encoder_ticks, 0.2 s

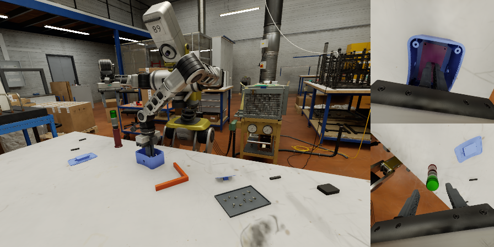R joints 96 89 -71 139 -70 106 171, 254 -313 257, 0 0 -100, 87 -49 0, 60. L joints 102 3 -129 104 -85 49 -7, 341 -6 28, -1 -2 -100, -98 21 1, 7. Torso joints 376. Base. Camera 934 491 406, -86 -44 -28, -44 90 -5
3144,3066,1240,3630,1249,3257,3999,60,3209,2081,582,3231,1078,2606,1968,7,376,0,0,2048

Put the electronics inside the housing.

3144,3066,1240,3629,1248,3257,3999,60,3208,2080,581,3230,1077,2605,1968,18,376,0,0,2048
